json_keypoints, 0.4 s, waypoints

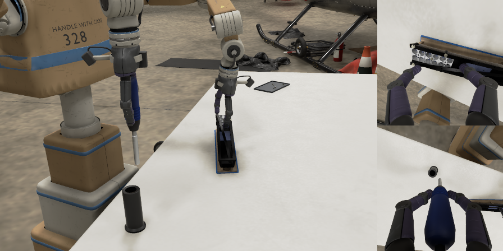R 428 -262 261, -3 1 -100, -45 89 3, 26, tips 0 -22 146, 0 21 146. L 397 232 76, -20 4 -98, 65 -74 -17, 80, tips 0 49 146, 0 -48 147. Base. Camera 953 -918 558, -47 80 -37, 87 49 -6
{"right": {"points": [431.7, -263.7, 380.8, 438.4, -282.7, 260.3, 417.5, -241.6, 261.5], "thumb": [0.0, -21.8, 146.0], "index": [0.0, 20.9, 146.2]}, "left": {"points": [420.8, 226.8, 193.6, 429.2, 195.1, 67.7, 363.9, 269.2, 84.6], "thumb": [0.0, 48.7, 145.7], "index": [0.0, -48.1, 146.7]}, "base": [0.0, 0.0, 0.000]}

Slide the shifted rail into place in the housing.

{"right": {"points": [431.6, -263.7, 381.6, 435.0, -276.0, 261.3, 421.0, -248.4, 262.1], "thumb": [0.0, -6.4, 140.0], "index": [0.0, -3.7, 136.1]}, "left": {"points": [421.5, 227.3, 191.6, 429.9, 195.6, 65.8, 364.5, 269.7, 82.7], "thumb": [0.0, 48.0, 145.4], "index": [0.0, -48.0, 146.8]}}
